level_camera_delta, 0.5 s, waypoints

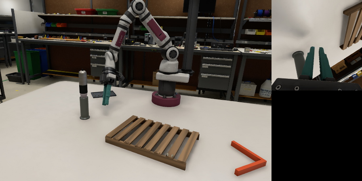R -135 355 892, -5 82 -57, 59 -44 -68, 12. Camera 428, 1 31 95, 100 -3 0

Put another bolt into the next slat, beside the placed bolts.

R465508642531450534500
